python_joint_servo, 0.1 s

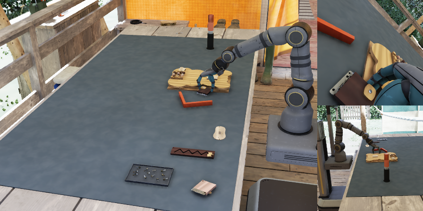R joints 18 0 3 120 -3 21 4, 478 -104 18, 2 -1 -100, 96 -29 2, 49, tips 13 9 105, 17 71 105, 4 71 105. Torso joints 308. Base. Camera 205 1631 831, 25 -85 -46, -96 -27 -4
arm.servo_j([0.314, 0.003, 0.047, 2.101, -0.047, 0.366, 0.062])
arm.gripper.move(0.049)
arm.move_thumb(0.013, 0.009, 0.105)
arm.move_index(0.017, 0.071, 0.105)
arm.move_middle(0.004, 0.071, 0.105)
torso.move(0.308)
base.move(0.000, 0.000, 0.000)

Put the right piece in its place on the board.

arm.servo_j([0.315, -0.004, 0.046, 2.090, -0.039, 0.385, 0.054])
arm.gripper.move(0.035)
arm.move_thumb(0.013, 0.015, 0.105)
arm.move_index(0.017, 0.066, 0.105)
arm.move_middle(0.004, 0.068, 0.105)
